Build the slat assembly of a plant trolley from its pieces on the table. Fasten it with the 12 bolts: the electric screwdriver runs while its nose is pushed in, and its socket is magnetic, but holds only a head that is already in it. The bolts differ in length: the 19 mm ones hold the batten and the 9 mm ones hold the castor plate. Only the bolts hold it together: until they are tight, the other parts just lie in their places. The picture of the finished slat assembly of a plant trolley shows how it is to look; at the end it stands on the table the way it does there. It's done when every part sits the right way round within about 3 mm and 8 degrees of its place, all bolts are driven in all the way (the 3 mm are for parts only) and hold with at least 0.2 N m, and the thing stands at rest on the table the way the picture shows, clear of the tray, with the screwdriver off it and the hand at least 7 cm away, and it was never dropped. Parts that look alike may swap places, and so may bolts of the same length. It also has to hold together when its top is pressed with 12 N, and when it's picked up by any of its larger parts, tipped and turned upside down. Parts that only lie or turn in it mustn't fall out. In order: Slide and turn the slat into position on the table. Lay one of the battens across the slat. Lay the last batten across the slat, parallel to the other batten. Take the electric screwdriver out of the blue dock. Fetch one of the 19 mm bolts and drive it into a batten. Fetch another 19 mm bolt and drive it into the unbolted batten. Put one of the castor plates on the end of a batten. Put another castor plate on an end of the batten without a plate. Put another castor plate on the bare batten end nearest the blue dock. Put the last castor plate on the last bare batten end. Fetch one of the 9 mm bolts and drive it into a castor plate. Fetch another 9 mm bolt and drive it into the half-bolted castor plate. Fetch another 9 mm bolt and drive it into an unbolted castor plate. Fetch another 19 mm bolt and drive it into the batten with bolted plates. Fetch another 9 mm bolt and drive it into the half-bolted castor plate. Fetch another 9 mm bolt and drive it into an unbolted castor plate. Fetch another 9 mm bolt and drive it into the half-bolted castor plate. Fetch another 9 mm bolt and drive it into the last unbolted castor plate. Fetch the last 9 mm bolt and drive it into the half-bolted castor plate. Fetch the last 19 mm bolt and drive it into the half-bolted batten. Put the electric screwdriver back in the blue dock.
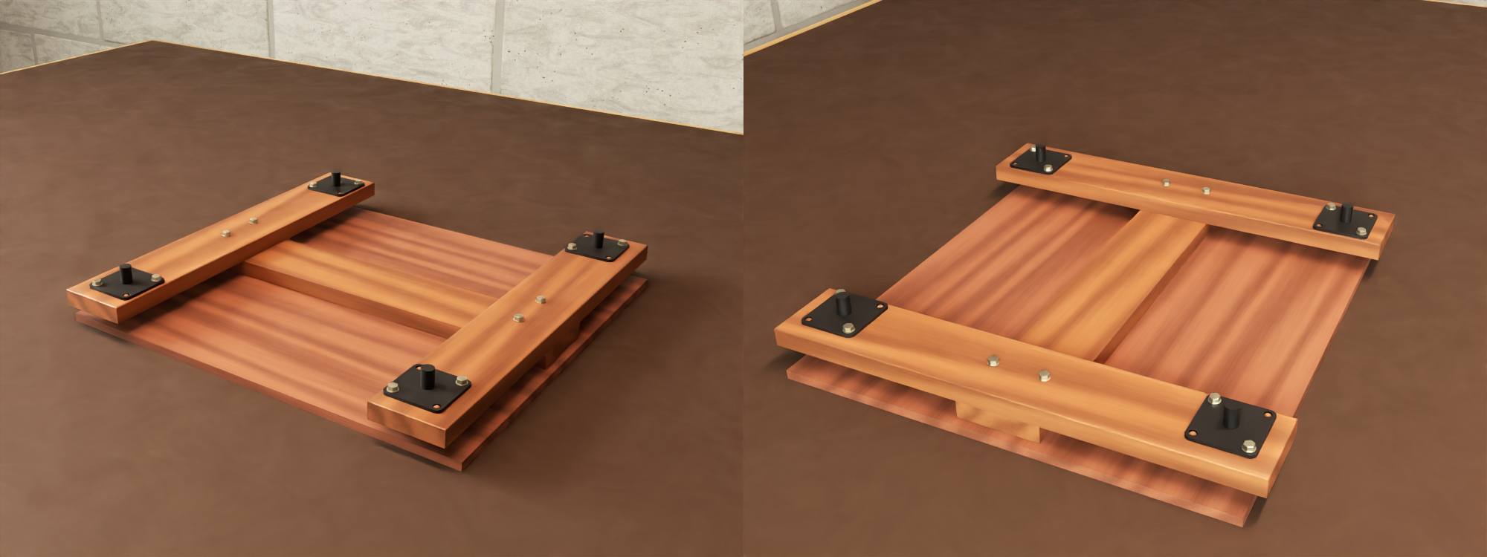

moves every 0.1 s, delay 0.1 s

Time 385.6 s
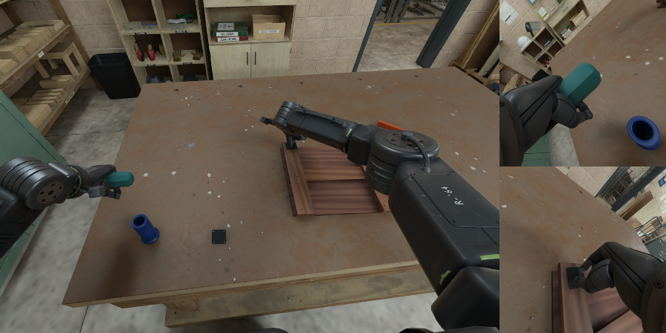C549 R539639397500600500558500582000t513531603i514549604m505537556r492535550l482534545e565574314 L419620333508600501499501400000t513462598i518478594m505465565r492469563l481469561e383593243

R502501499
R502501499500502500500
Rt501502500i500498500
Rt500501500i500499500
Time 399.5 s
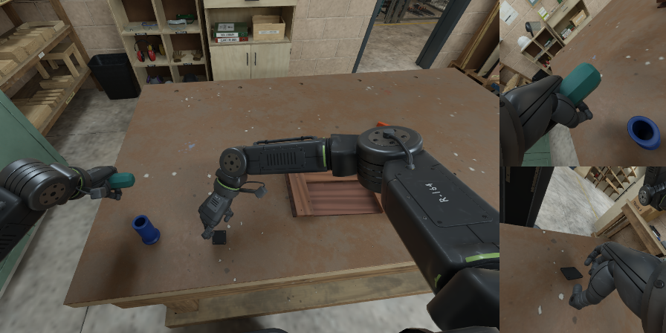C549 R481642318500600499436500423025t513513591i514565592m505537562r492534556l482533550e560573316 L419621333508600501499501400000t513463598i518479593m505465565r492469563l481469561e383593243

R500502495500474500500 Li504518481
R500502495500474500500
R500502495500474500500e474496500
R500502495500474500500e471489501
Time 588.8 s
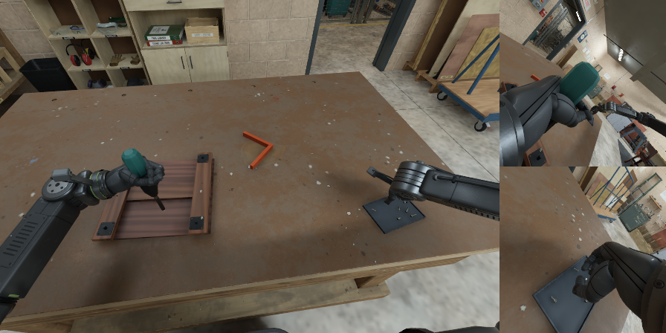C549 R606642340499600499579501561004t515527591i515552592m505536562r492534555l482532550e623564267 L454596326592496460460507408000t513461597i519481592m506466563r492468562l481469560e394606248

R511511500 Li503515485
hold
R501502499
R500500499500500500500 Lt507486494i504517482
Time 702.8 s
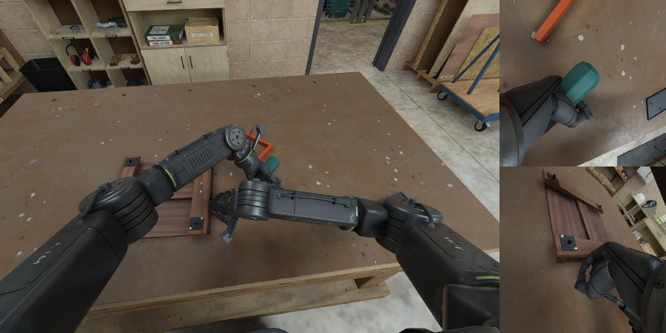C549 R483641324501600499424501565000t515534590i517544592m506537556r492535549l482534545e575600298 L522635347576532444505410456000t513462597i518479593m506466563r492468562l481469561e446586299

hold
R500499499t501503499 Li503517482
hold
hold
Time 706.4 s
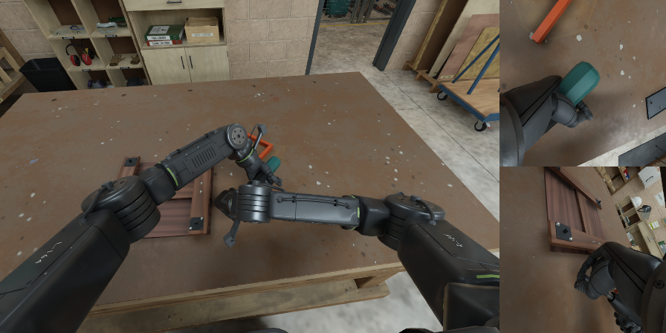C549 R487640327511599511424502565000t516535591i516544592m506537553r491536547l482535543e575599298 L523634347576533443505411455000t513462597i518480592m506466563r492468562l481469561e447586300

R498501497500500501500t500510494i502491494 Li504518481
R497501495496500504500t500504498i501496498
R498501495491501508500t500499500i500501500
R498500494490501509500t500498500
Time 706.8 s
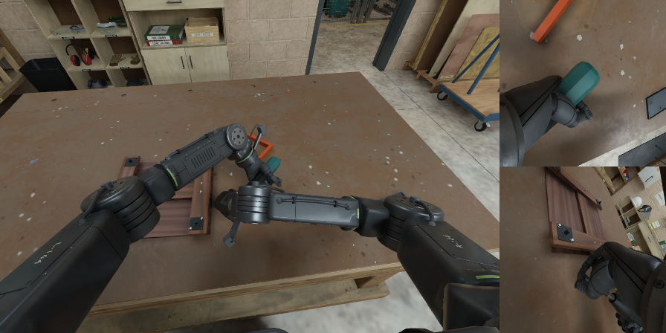C549 R487641326509599509424501565000t515535591i516544592m506537553r491536547l482535543e575600298 L523635347576532443505411456000t513462597i518480593m506466563r492468562l481469561e447586300

R497498494491500508500t500497500i499502500
R498490495494500505500t500497500i499503500 L499498499
R502482497t500495500i499506500m500500501r500500501l500500501e506491505
R517480500t500495500m500499505l500500502 Li503517482
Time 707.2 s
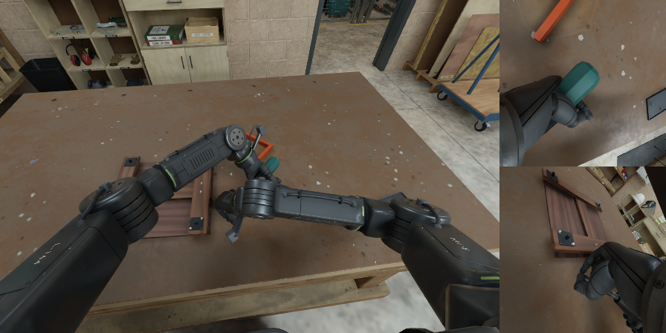C549 R486640324501600500424501565000t515532591i515546592m506537553r491536547l482535543e577600297 L522635347576532444505410456000t513462597i519480592m506466563r492468562l481469561e446586299

R535483504r500498505l500499502 L499497499
R552489508t499498500m499500505r500499504l501498505 L495494502503499499500
R563494509500501500500m499500505r500499502l500499503 L490489506506498498500i504518481
R569496510r500500502 L480481513510496496500
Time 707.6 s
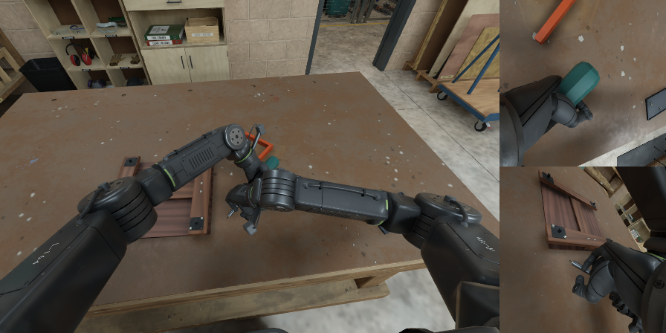C549 R497635326501600499424501565004t515528591i515551592m505537558r492534552l482533546e586595296 L522634348577532445505411455000t513462597i518480592m506466563r492468562l481469561e446586299

R570497511500501500500l500500501 L472473519514495494500
R570498512m500500502r500500503l501499502 L465467524517494492500
R569501512500501500500r500500502e547465469 L461465526519493490500e457496493
R569501513l500500501 L458465526521493490500
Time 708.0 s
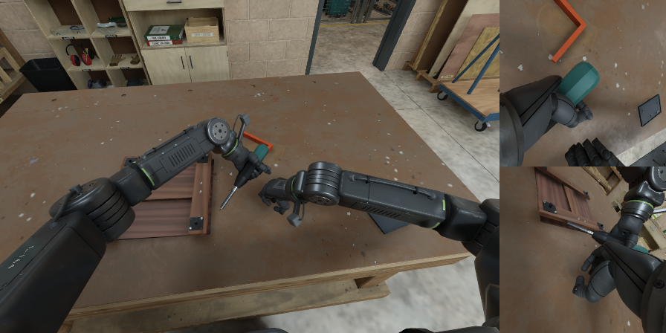C549 R519634329500600499425501566004t514527591i515551592m505536562r492534554l482533548e604587287 L514626355582534454502418442000t513462597i518480592m506466563r492468562l481469561e436586299

R569500514r500500501l500500501 L457466525521493489500
R570499514 L456466523521493489500
R570499513500501500500 L456467522521493489500i503517482
R571499513 L455468520521492490500
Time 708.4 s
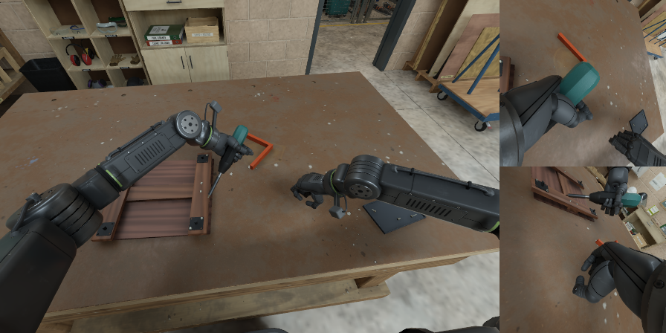C549 R541634334500600499425501566004t514527591i515551592m505536562r492534555l482532550e616576277 L501616364589532468497433425000t513462597i519480592m506466563r492468562l481469561e422586295

R571498513 L455471518521492490500
R571497512501501500500 L455474516521492490500i504518481
R571497511 L454476515521492489500
R571498510501501500500 L454478514521492489500
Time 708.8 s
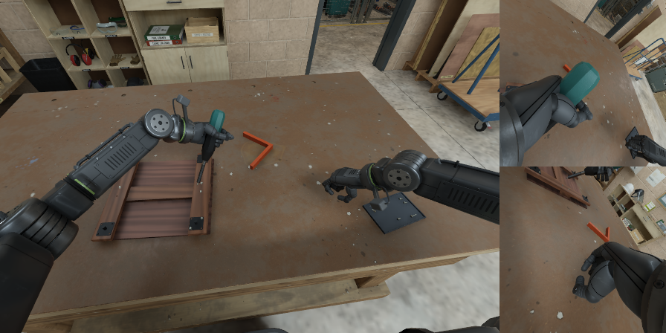C549 R563634338500600499426500567004t514527591i515551592m505536562r492534555l482532550e623567267 L488607371595527483497452412000t513462597i518480593m506466563r492468562l481469561e413588290

R571498510 L454480513521492489500
R571498510500501500500 L454482511521492490500e491516482
R571498510 L455485510521493490500
R571498511501501499500 L454488509521493489500
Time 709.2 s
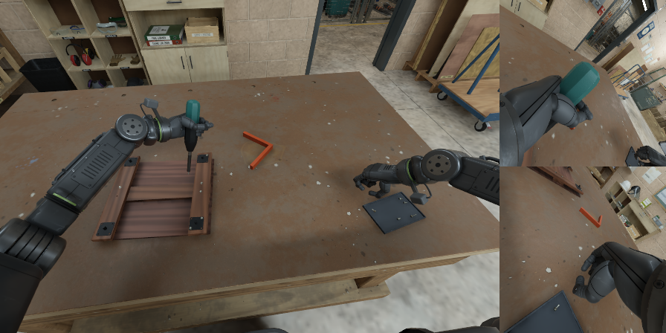C549 R586634341499600499426500568004t514527591i515551592m505536562r492534555l482532550e625562262 L474600376598518496500474403000t513462597i518480592m506466563r492468562l481469561e408593283

R570498511501501499500 L455491508521493489500
R567498510 L457493506520493490500i503517482
R562498509 L461495504518493491500
R551499507500501500500 L468497502514494492500
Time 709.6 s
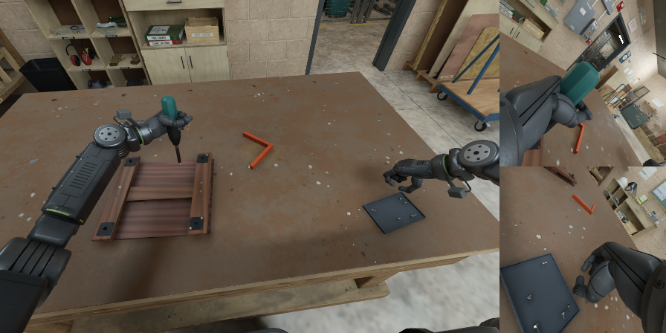C549 R608634345500600500427500568004t514527591i515551592m505536562r492534555l482532550e625562261 L460597380600506506506496400000t513462597i518480592m506466563r492468562l481469561e409599279

R538500505 L477498501511495494500i504518481
R523500503 L486499499
hold
hold
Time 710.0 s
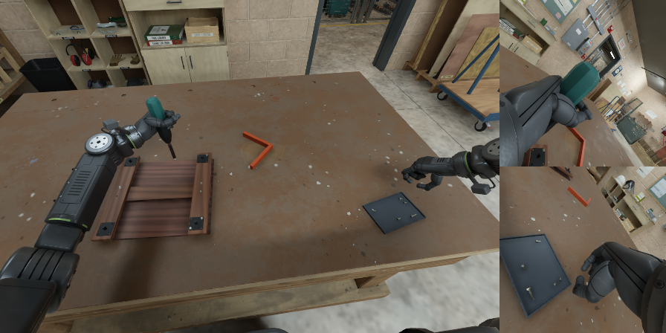C549 R620634347499600500427500569004t514527591i515551592m505536562r492534555l482532550e624565264 L453596381599499511511507401000t513462597i518480593m506466563r492468562l481469561e412603277

hold
hold
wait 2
Li503517482
hold
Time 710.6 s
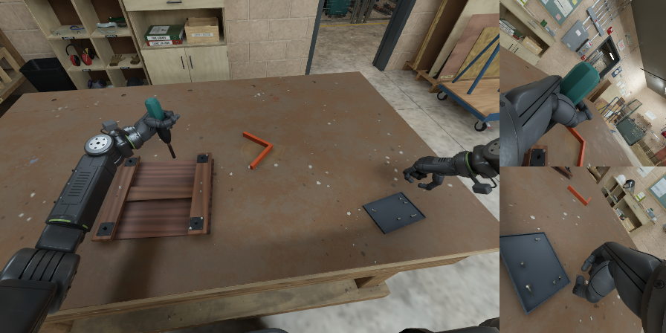C549 R620634347499600500428500569004t514527591i515551592m505536562r492534555l482532550e624565265 L452596380599498511511507401000t513462597i518480592m506466563r492468562l481469561e412604277

hold
Li504518481
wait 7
Li503517482
hold
hold
Li504518481
hold
hold
hold
hold
hold
hold
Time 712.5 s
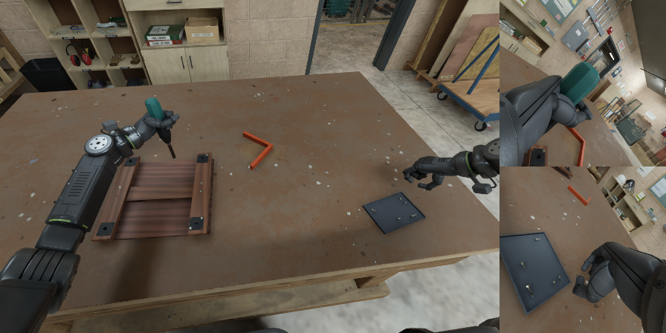C549 R620634347499600500428500569004t514527591i515551592m505536562r492534555l482532550e624565264 L452596380599498511511507401000t513462597i518480592m506466563r492468562l481469561e412604277

hold
L505499499i503517482
L514499500
L527501501e509502505
L540502501i504518481
